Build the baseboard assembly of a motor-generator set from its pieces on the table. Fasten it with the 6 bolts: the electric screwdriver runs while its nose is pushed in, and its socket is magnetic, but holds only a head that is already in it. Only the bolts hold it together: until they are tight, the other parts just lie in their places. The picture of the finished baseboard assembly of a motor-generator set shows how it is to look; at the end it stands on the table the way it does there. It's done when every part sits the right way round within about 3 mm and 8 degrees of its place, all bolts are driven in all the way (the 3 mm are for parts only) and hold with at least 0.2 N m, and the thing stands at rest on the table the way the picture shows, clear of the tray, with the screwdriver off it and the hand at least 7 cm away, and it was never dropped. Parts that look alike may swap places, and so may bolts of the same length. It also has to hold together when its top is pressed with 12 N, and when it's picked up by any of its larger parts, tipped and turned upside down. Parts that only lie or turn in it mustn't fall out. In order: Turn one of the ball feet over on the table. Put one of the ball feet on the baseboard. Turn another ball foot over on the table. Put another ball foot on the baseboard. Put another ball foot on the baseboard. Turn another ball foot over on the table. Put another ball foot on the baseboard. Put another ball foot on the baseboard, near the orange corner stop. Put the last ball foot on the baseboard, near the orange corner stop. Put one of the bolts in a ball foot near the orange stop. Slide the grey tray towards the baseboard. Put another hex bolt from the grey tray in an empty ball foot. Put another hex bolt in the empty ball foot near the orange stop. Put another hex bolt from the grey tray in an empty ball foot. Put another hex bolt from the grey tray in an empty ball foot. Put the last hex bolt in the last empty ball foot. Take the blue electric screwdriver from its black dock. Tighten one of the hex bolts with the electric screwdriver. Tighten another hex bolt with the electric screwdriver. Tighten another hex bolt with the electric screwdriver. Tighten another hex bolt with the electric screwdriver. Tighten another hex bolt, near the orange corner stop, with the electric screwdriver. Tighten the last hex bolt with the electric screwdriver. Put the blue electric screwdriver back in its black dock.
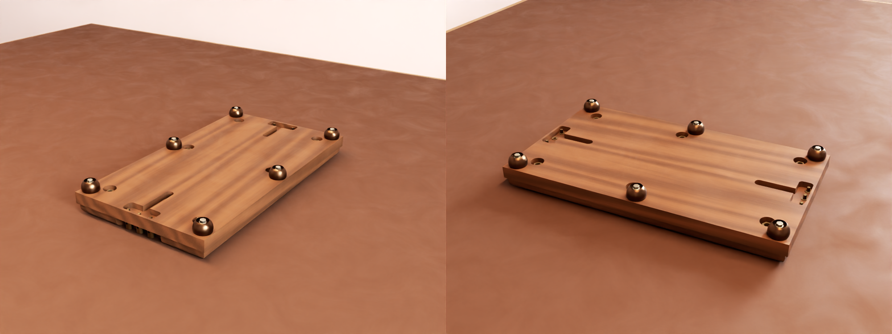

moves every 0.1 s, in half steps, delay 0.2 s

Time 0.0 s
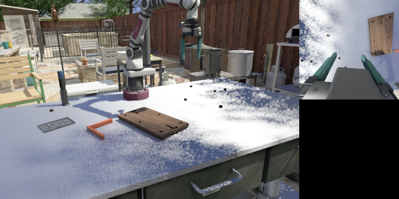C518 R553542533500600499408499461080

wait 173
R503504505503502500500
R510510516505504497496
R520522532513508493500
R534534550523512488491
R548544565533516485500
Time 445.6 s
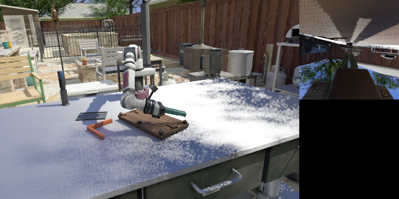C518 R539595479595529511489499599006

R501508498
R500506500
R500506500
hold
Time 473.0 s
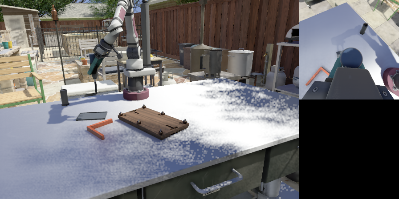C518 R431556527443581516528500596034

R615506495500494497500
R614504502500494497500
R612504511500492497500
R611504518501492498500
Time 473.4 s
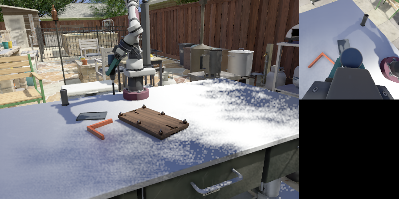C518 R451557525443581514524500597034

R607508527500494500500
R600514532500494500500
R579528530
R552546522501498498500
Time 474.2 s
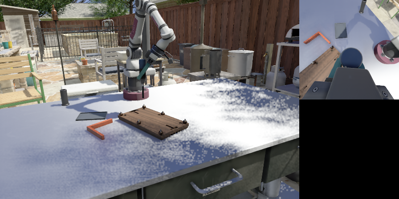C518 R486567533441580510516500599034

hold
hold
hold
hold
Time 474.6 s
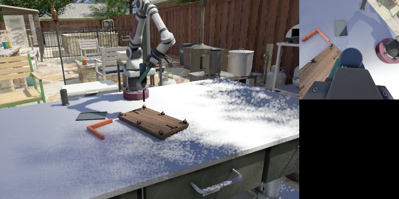C518 R486570533442581509515500599034

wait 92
R500500500
R500506500
R499512502
R499512502
R500510500
R501506498
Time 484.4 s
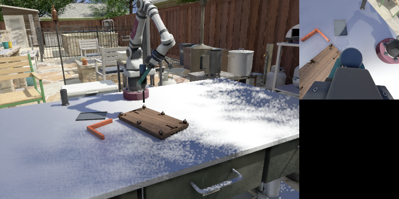C518 R486572533442581509515500599034

R500504500
R500504500
hold
R501502498
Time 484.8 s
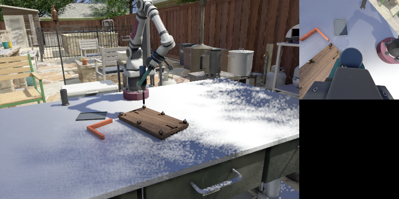C518 R486573533442581509515500599034

hold
hold
R502500501
hold
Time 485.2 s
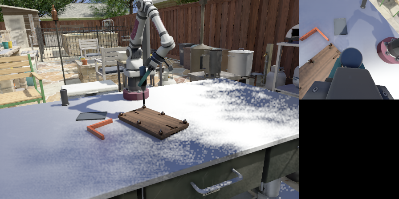C518 R486574533442581509515500599034

hold
R499500502
hold
hold
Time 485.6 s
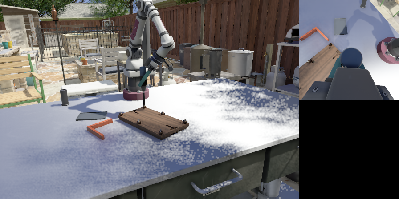C518 R486574533442581509515500599034

hold
hold
R502500501
hold
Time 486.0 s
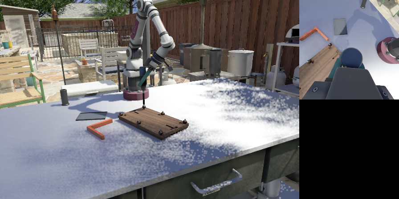C518 R486574533442581509515500599034

hold
hold
hold
hold
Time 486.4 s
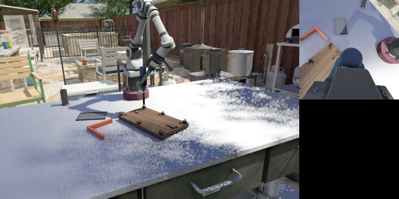C518 R486574533442581509515500599034

hold
hold
hold
hold
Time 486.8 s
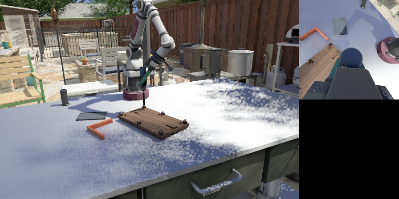C518 R486574533442581509515500599034

hold
R500498500
R500498497
hold
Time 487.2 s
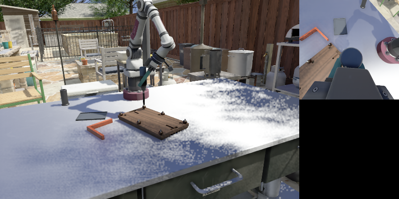C518 R486574533442581509515500599034

hold
hold
R500500500
hold
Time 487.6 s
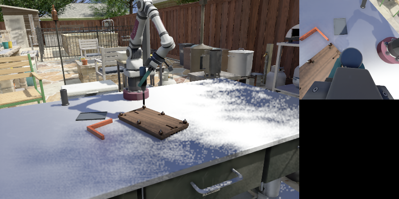C518 R486574533442581509515500599034

R500502500
R500504500
R500506500
R500508500
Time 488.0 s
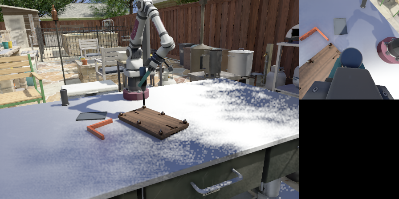C518 R486574533442581509515500599034

hold
hold
hold
R499506502
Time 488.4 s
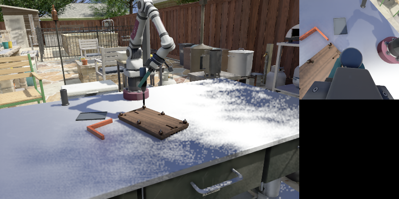C518 R486575533442581509515500599034

hold
hold
R500504500
hold
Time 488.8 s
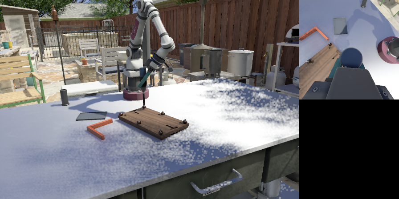C518 R486575533442581509515500599034

hold
hold
R500502500
R500498500
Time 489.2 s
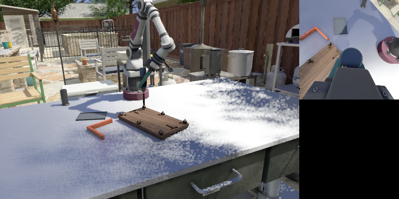C518 R486575533442581509515500599034

R500498500
R500498500
R500498500
hold
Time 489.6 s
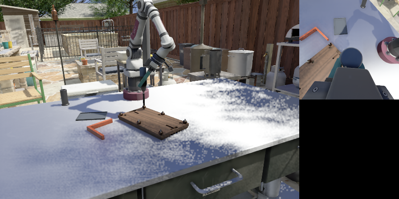C518 R486575533442581509515500599034

hold
hold
hold
hold
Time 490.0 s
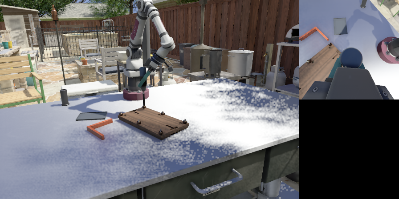C518 R486575533442581509515500599034

hold
hold
hold
hold
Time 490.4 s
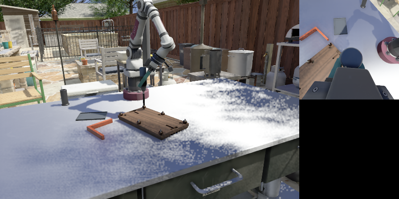C518 R486575533442581509515500599034

hold
hold
hold
R500502500
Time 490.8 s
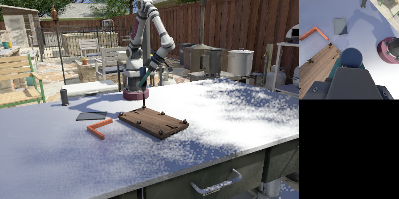C518 R486575533442581509515500599034

R500506500
R500508500
R500508500
R500508500
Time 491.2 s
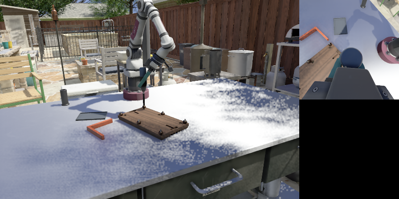C518 R486575533442581509515500599034

hold
hold
hold
hold
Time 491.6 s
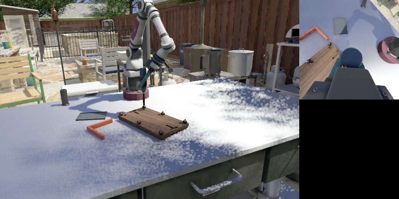C518 R486576533442581509515500599034

hold
hold
hold
hold
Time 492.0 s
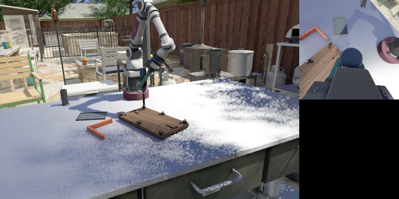C518 R486576533442581509515500599034

R500506500
hold
hold
hold
